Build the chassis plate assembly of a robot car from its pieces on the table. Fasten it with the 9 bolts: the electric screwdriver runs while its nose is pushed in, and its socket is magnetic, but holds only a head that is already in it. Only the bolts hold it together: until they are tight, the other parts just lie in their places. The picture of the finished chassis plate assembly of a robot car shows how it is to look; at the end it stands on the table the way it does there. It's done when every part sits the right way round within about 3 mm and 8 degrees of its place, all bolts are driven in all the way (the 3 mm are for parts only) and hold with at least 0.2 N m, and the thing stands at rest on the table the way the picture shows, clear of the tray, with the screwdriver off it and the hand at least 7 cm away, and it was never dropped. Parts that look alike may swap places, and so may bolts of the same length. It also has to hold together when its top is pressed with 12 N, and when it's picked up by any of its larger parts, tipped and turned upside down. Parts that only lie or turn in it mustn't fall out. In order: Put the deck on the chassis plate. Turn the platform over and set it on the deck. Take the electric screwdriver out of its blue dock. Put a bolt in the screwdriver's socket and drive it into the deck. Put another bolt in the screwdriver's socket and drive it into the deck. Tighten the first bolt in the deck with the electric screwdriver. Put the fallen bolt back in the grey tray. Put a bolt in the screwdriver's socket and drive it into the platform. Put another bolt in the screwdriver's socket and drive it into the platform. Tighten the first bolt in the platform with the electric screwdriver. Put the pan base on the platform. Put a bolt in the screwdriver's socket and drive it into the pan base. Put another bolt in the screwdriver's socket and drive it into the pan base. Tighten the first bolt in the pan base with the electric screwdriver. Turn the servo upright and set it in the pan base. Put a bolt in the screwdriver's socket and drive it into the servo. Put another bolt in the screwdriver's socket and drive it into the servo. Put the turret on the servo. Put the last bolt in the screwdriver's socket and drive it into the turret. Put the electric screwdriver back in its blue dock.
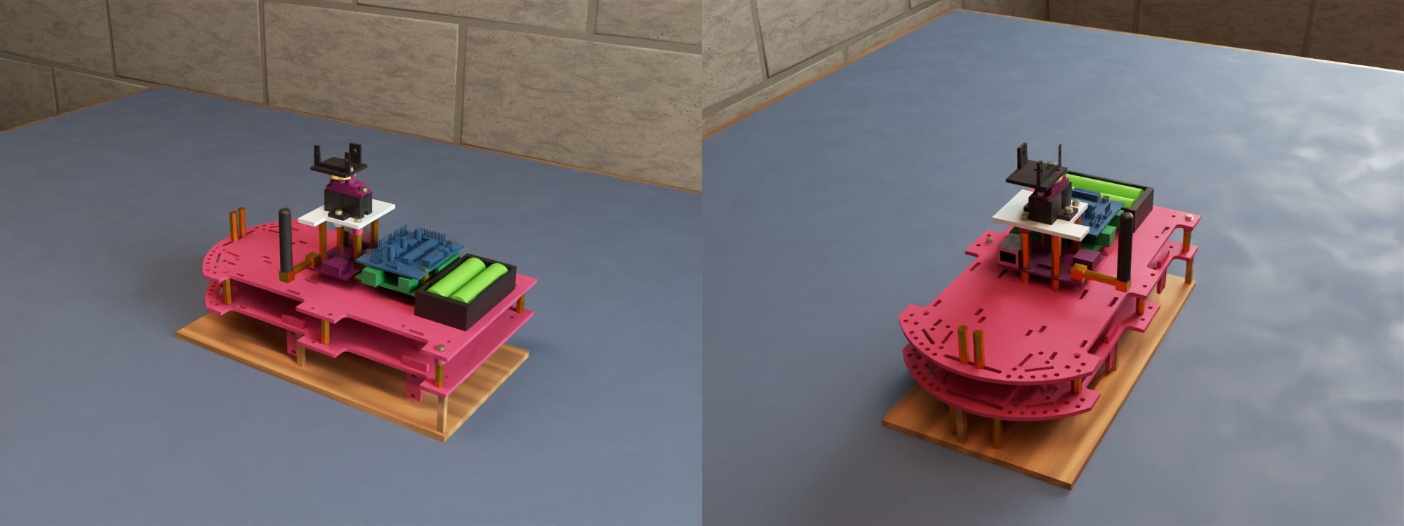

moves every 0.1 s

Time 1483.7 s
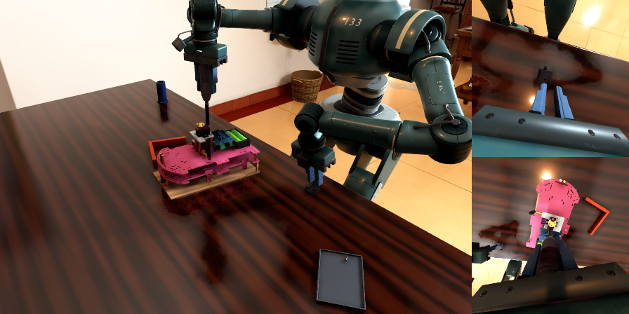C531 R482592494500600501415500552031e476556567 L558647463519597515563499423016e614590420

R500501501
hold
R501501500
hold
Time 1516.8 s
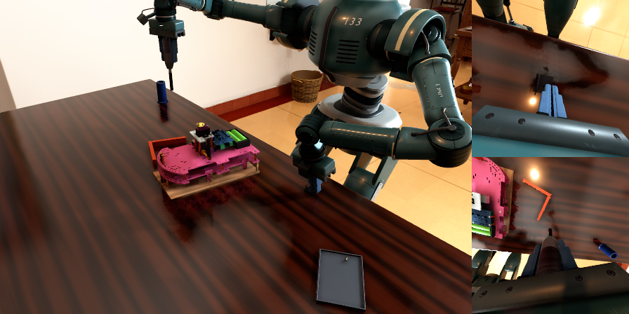C531 R448588555500600501415500552031e483555618 L559655465520597515563499423001e615593422

L501492500
L500482500
L498468501500498500500
L497457501500497500500
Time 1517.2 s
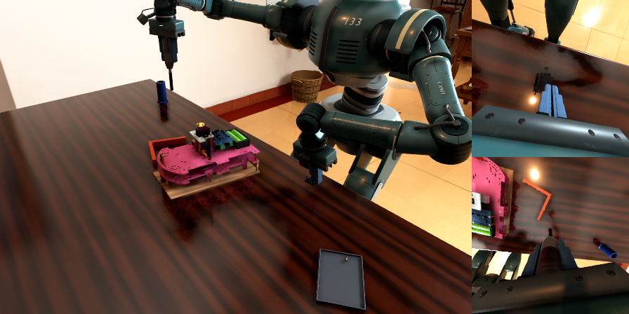C531 R448588555500600501415500552031e483555618 L559645465519597515565499424001e615591421

L495449502499495499500
L493446503498493499500
L491446503497492500500e484473495
L490447504497490500500e483464494
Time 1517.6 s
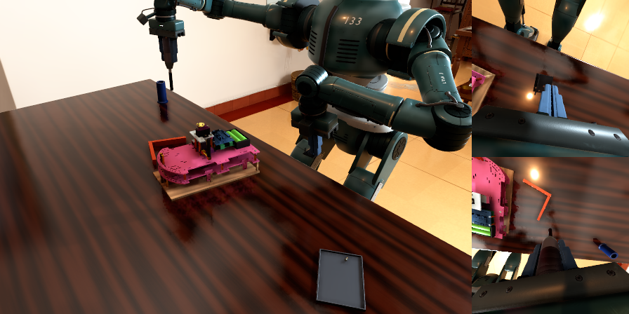C531 R448588554500600501415500552031e483555618 L555622466517597514573497431001e610581418

L486450506497486499500e479459496
L480457508496481499500
L474468509494476500500
L472480510493472501500e473477506
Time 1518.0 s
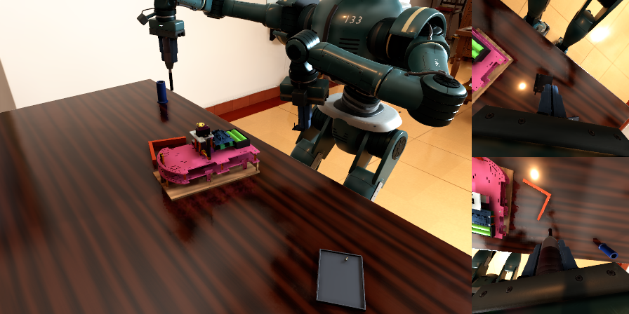C531 R448588555500600501415500552031e483554618 L546605469514598511590492457001e599568418

Re500500500 L469489511493470501500e474473507
L468494511494468501500
L468497511494468502500
L468501511494468502500
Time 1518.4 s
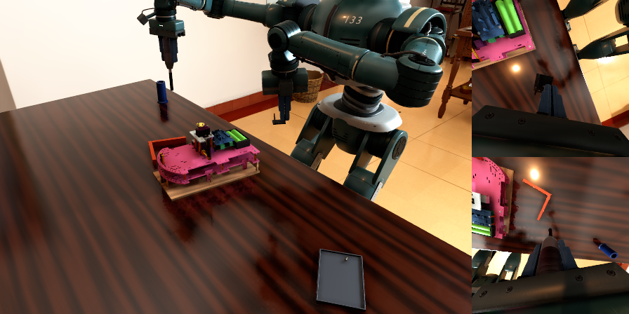C531 R448588555500600501415500552031e483554618 L533603474508599507600492503001e588560422

L468500511495468503500
L468500511496468503500
L469500511496468504500
L468501512497468504500
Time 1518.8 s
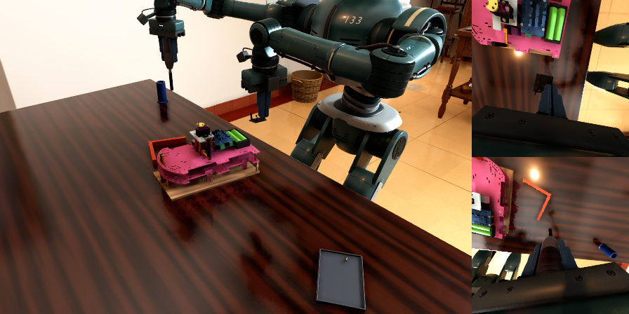C531 R448588555500600501415500552031e483554618 L519603479502600502587497550001e577558429

L468500512497468505500
L468500511498468505500
L468500511498468505500
L468500511499468505500
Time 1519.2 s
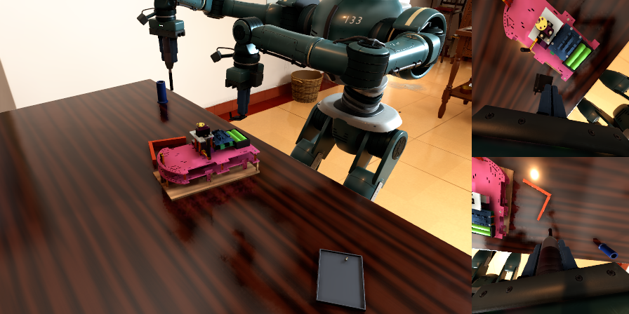C531 R448588555500600501415500552031e483554618 L505603484495600498554504584001e568556437

L468500511499468506500
L469500511500468507500
L469500511501468507500
L469500511501468507500
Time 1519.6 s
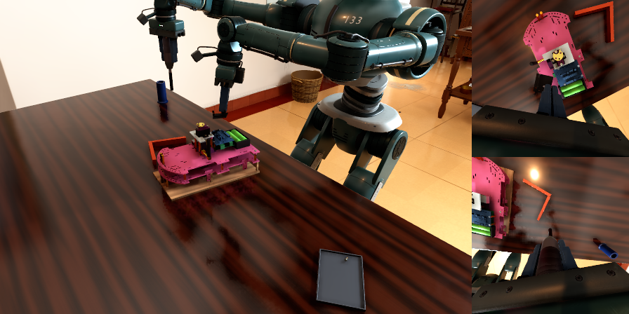C531 R448588555500600501415500552031e483554618 L491604489488599494508507599001e560555446

L468502511501468507500
L468504511502469508500
L471509510502472508500
L475512508502476507500
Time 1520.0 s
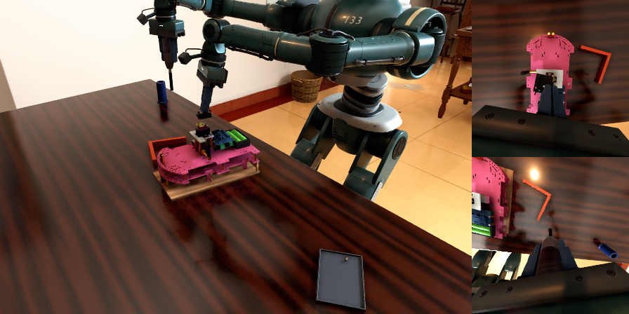C531 R448588555500600501415500552031e483554618 L478606494481598490464503593001e553556457

L482512506502482505500
L488509504502489503500
L494505502501495502500
hold
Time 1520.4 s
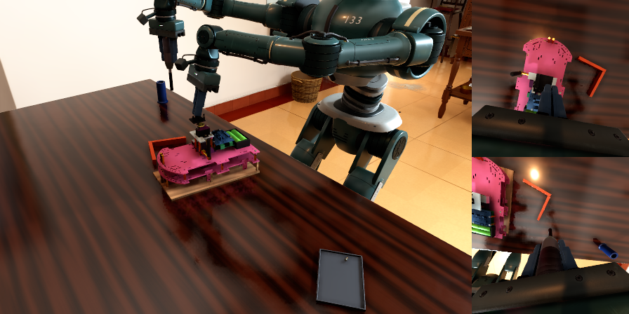C531 R448588555500600501415500552031e483554618 L474610495478597489451499587001e550558463

hold
hold
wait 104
L500501500
L500503501
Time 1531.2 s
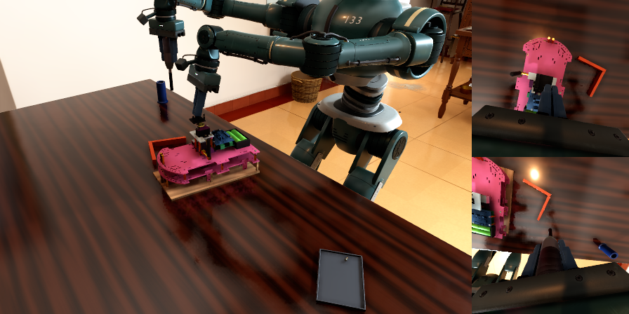C531 R448588555500600501415500552031e483554618 L474610495478597489451499587001e550558463

L500505501
L500506501
L500505500
hold
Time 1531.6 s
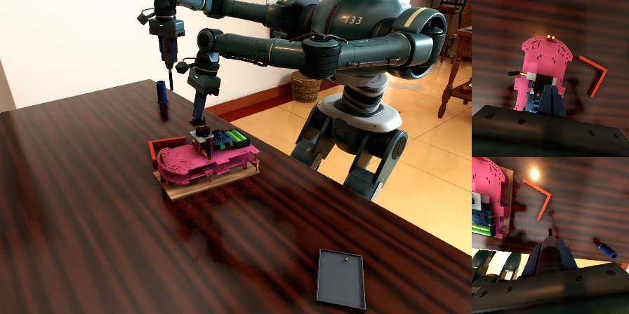C531 R448588555500600501415500552031e483554618 L474612495478597489451499587001e550560463

L500501500499500500500
L500501500
L500501500
hold
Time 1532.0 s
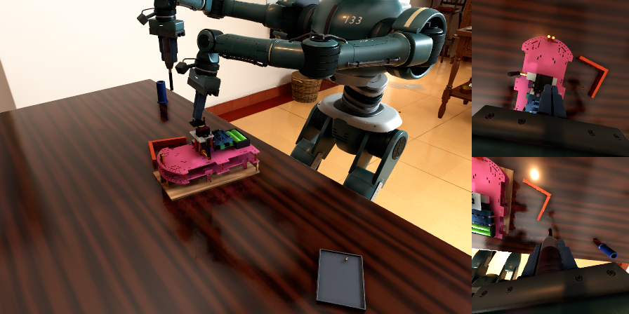C531 R448588555500600501415500552031e483554618 L474612495478597488451500587001e550560463

L501502500
hold
L500501500
hold
hold
L500501500
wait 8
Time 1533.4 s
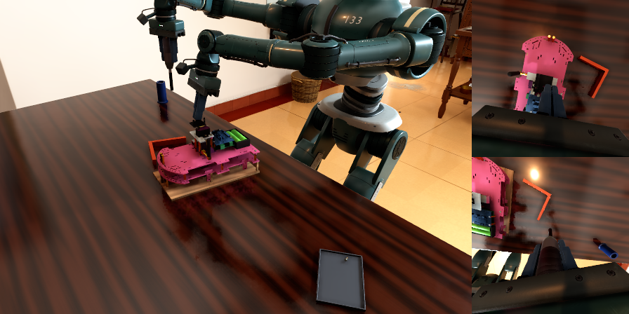C531 R448588555500600501415500552031e483554618 L474613495478597488451500587001e550560463

Le500495501
Re500500500
Le500498501
Re500505499
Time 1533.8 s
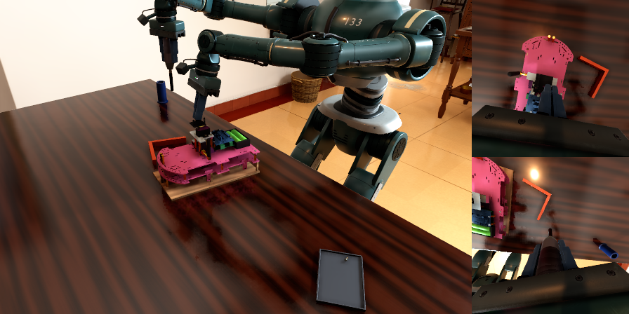C531 R448588555500600501415500552031e483555618 L474613495478597488451500587001e550559463

hold
hold
hold
hold
hold
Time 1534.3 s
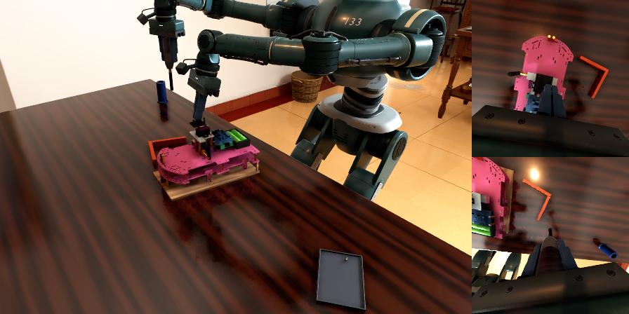C531 R448588555500600501415500552031e483554618 L474613495478597488451500587001e550558463

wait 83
L500501500501500500515
L500501500501500500509
L500500500
hold
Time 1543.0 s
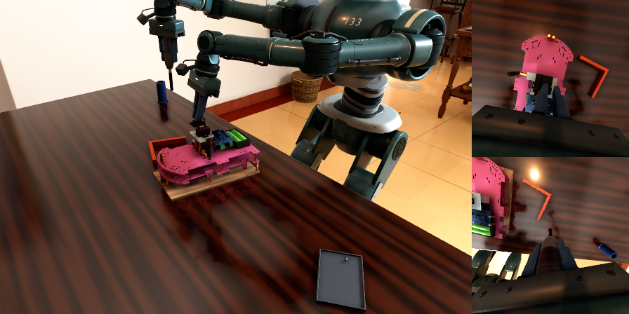C531 R448588555500600501415500552031e483554618 L474613495478597489451499587010e550558463

hold
hold
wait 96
R503499496 L501496500
R509500489 L502490501
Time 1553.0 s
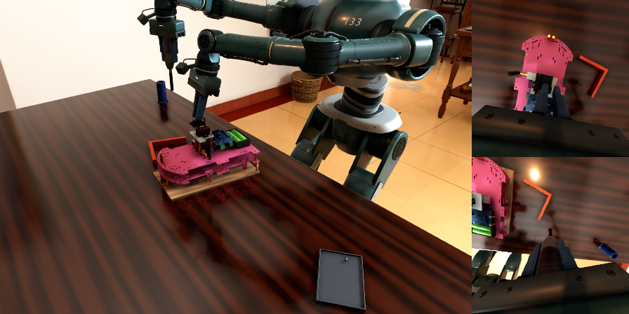C531 R448588553500600501415500552031e483554617 L474612495478597489451499587010e550558463

R518502479 L504483501
R526503469 L508478500500499500500
R531504462 L515480493500498499500
R534504459 L524489479501496498500
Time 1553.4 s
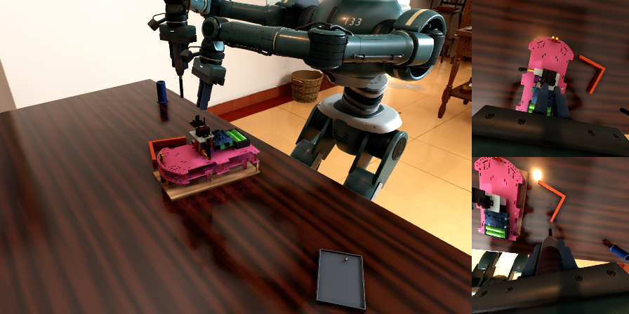C531 R460590540500600501415500552031e480554611 L479604494479597488449500586010e552553460

R535504458 L531497468503495498505
R535504458 L535500463503494498500
R535504458e492495466 L537501462503494498500
R534504459 L538501462503494498497
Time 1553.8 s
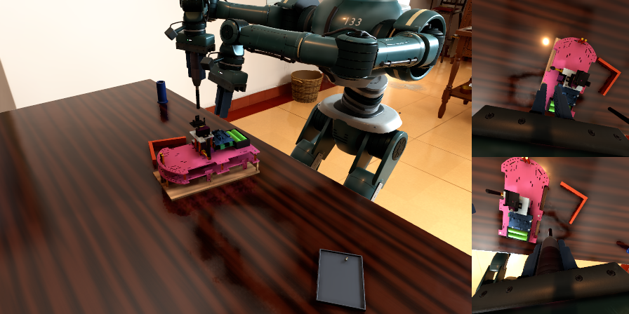C531 R475592522500600501415500552031e476553598 L494604478482598491442497582015e563553442

R535504459 L538501461503494497500
R536504459 L538501460503494497500
R535504459 L538501460502494497500
R534504458 L538500461502493497500
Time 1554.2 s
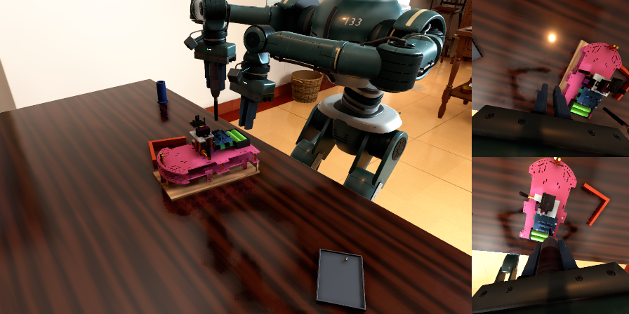C531 R490594504500600501415500552031e475552579 L510604461486599493435496576012e580554427

R534505459 L538500462503493497500
R535505459 L537500461503494497500
R535505459 L537500461502494497500
R535505459 L537499462502494497500
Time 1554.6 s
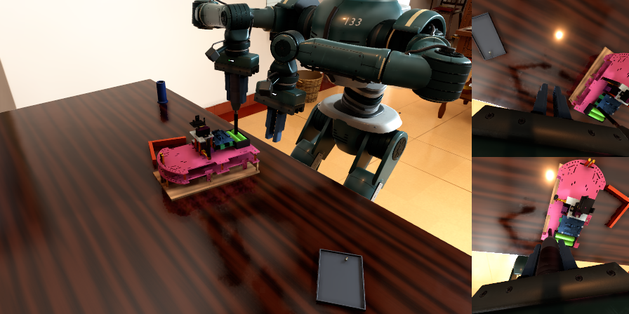C531 R505597486500600501415500552031e478552559 L526604444490599496428496569012e598556418

R535505459 L537500462502494498500
R534505459 L537500462502493498500
R532504462 L538501461502493497500
R528503468 L537500461502494497500
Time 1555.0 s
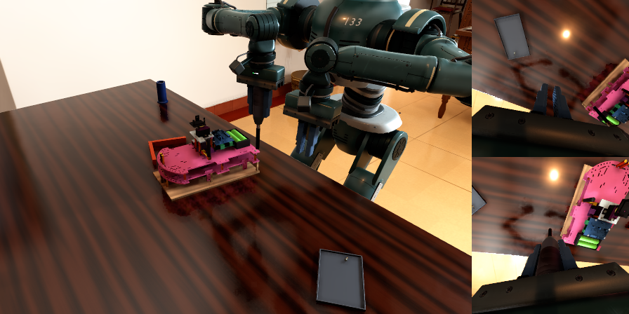C531 R519599469500600502415500552031e487552540 L542604427494600498421496561012e617557415

R521502475 L536502462501494497500
R514502482 L536507462501494497500e534501501
R509501489 L533517465501494497500
L528530472501495498500
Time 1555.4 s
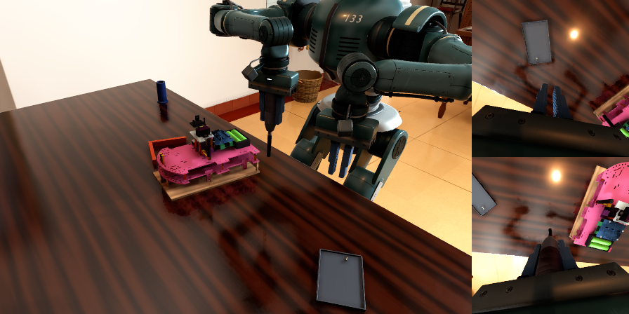C531 R525600462500600501415500552031e494551531 L557609412498600500416498554012e632558415

L522541479501496498500
L515547485
L510551489500498499500
R500499500 L509551491
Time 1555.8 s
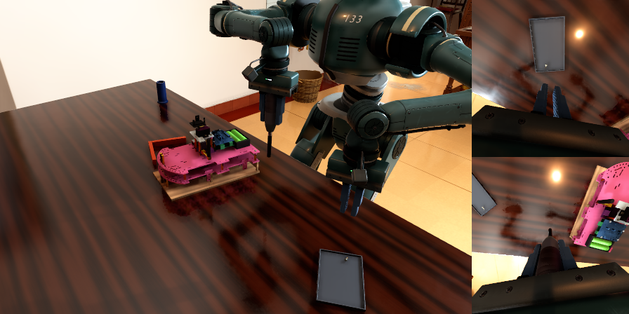C531 R525600462500600501415500552031e494551531 L563630406500600501414499551012e637564416

L508548492500499500500
L506541493500499500500
L504532495500499500500
L503521497
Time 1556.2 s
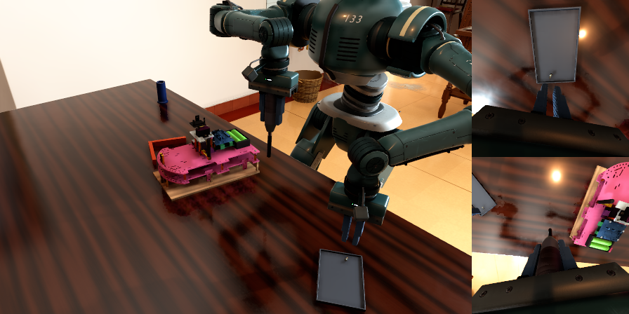C531 R525600462500600501415500552031e494551531 L566646403500600501413499550012e636570416

L502512498
L501505499
hold
hold
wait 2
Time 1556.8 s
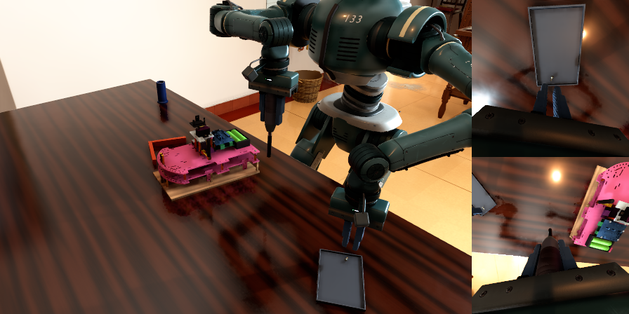C531 R525600462500600501415500552031e494551531 L566648403500600501413499550012e636571416

hold
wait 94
L498504498500501500500e496498498
L495511494500503500500
L494514492500504500500
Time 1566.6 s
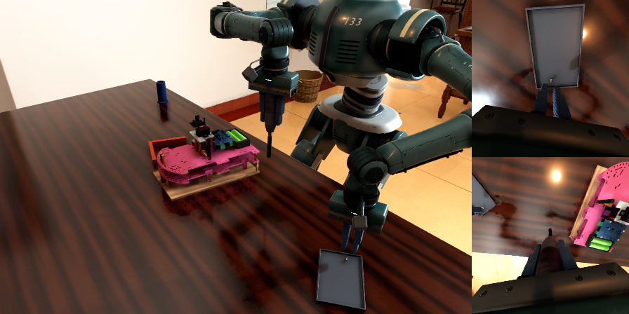C531 R525600462500600501415500552031e494552531 L565650401500600501414499552012e634571416

L497515495
L500512499500501500500
L500505500
hold
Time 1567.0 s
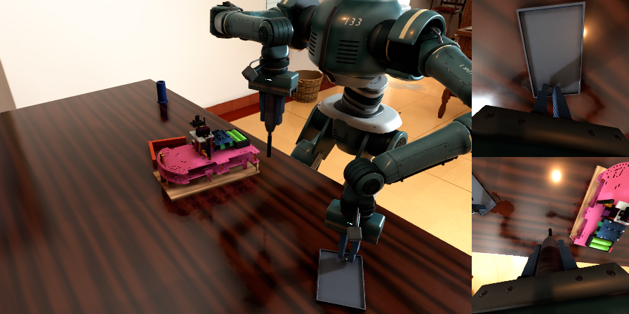C531 R525600462500600501415500552031e494552531 L564655400500600501416499554012e632573416

hold
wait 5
L500501500
L500502500
L500503500
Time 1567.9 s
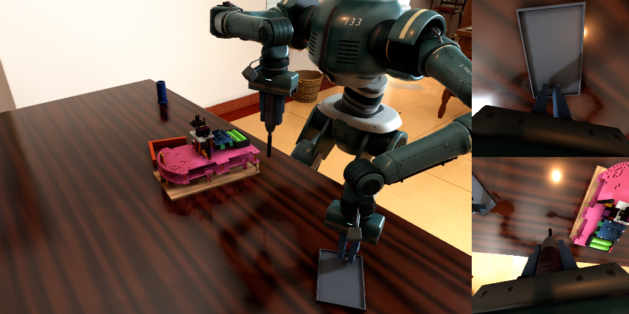C531 R525600462500600501415500552031e494552531 L564655400500600501416499554012e632573416

L500504500
L500504500
L500503500
L500503500
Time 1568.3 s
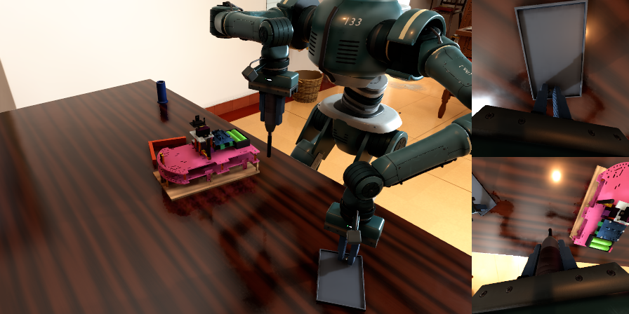C531 R525600462500600501415500552031e494552531 L564657400500600501416499554012e632573416

L500504500
L500500500
hold
hold
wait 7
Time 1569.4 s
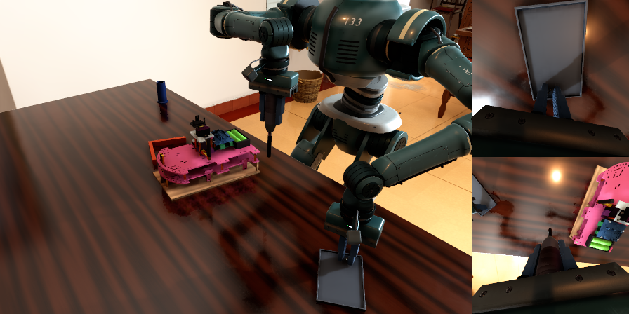C531 R525600462500600501415500552031e494552531 L564657400500600501416499554012e632573416

L500500500500500500497
hold
L500500500500500500497
hold
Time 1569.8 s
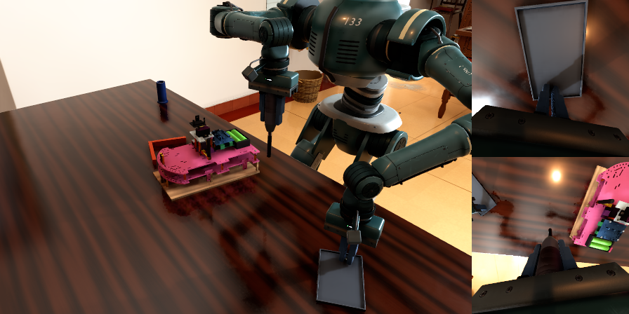C531 R525600462500600501415500552031e494552531 L564657400500600501416499554006e632573416

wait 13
L500497499
L499491497
L497492493
L496498490
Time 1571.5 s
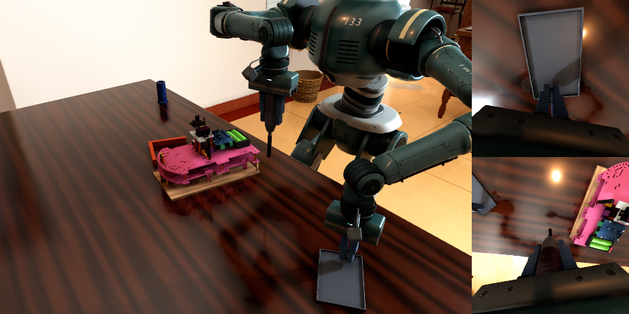C531 R525600462500600501415500552031e494552531 L564654399500600501416499554006e632573416

L497504491
L499507495
L500506499
L500503500500500500506
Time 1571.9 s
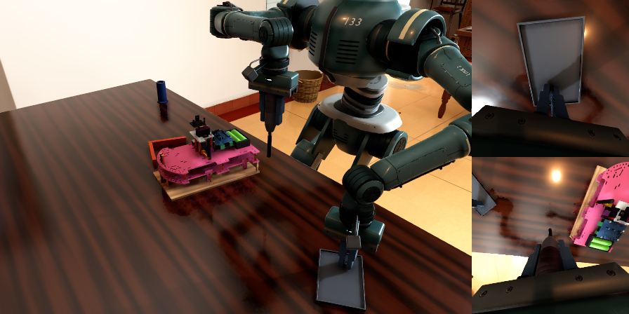C531 R525600462500600501415500552031e494552531 L563657396500600502416499554006e630574416

hold
hold
L500500500
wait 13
L500498500
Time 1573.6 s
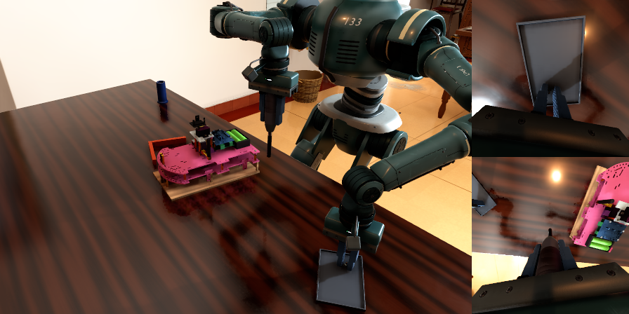C531 R525600462500600501415500552031e494552531 L563657396500600502416499554012e630574416

L500492500
L501486501
L503483504
L504484506
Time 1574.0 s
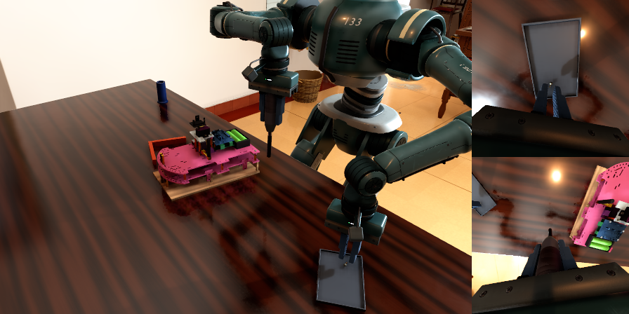C531 R525600462500600501415500552031e494552531 L564651397500600501416499554012e632572416

L504487506
L503492504
hold
L500499501
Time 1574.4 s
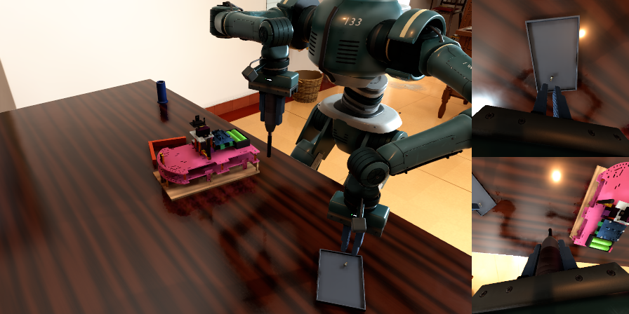C531 R525600462500600501415500552031e494552531 L565648399500600501416499554012e634571416

L500500501500500500503
hold
L500500500500500500497
hold
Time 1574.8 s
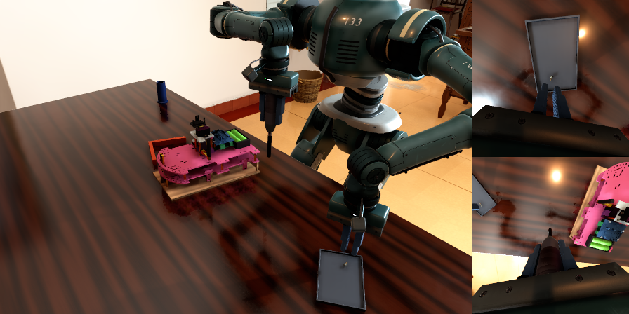C531 R525600462500600501415500552031e494552531 L564648399500600501416499554012e634570416

hold
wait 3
L500500500500500500503
hold
L501500500500500500497
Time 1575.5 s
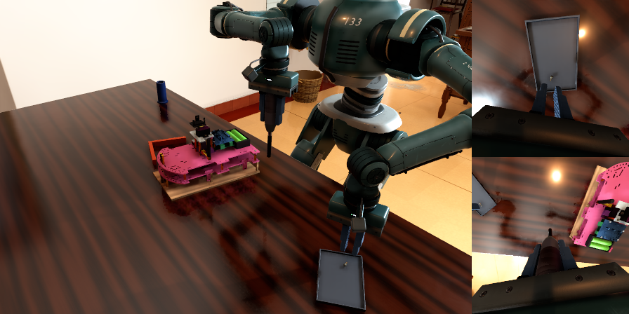C531 R525600462500600501415500552031e494552531 L564648399500600501416499554015e634570416

hold
L500500500
hold
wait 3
L500500500500500500503
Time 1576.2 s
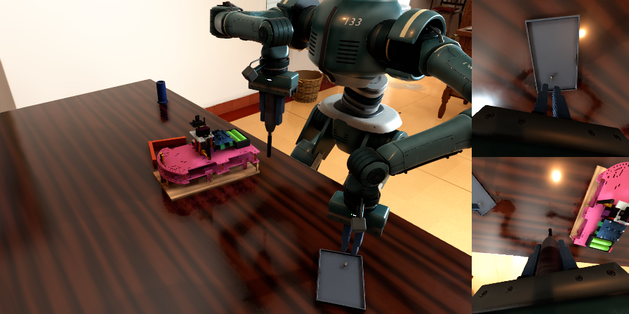C531 R525600462500600501415500552031e494552531 L565648399500600501416499554012e634571416

hold
L500500500500500500497
hold
hold
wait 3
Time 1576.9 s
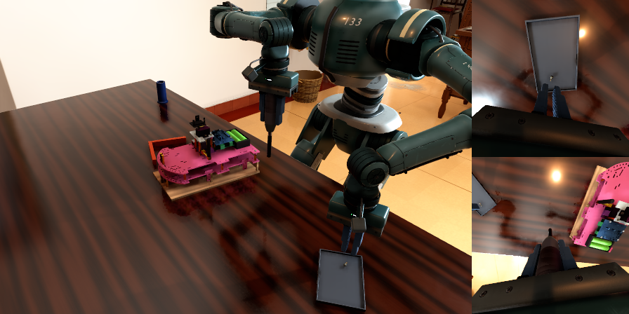C531 R525600462500600501415500552031e494552531 L565648399500600501416499554011e634571416

L500500500500500500503
hold
L500500500500500500497
hold
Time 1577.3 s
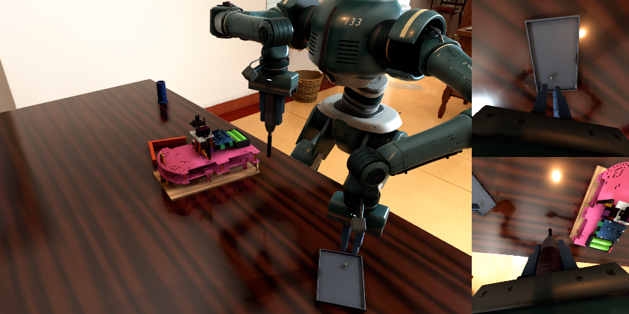C531 R525600462500600501415500552031e494552531 L564648399500600502416499554011e634571416

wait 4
L500500500500500500503
hold
hold
L500500500500500500497
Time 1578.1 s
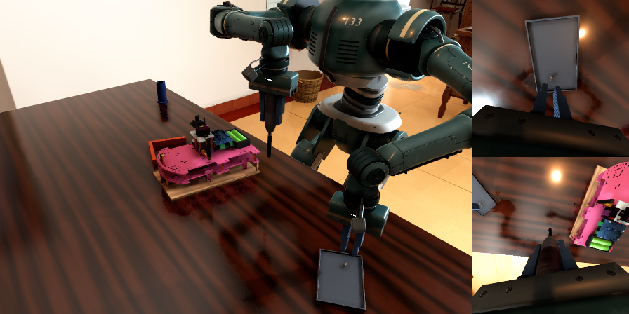C531 R525600462500600501415500552031e494552531 L564648399500600502416499554014e634571416

hold
hold
hold
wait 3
L501499500500500500503
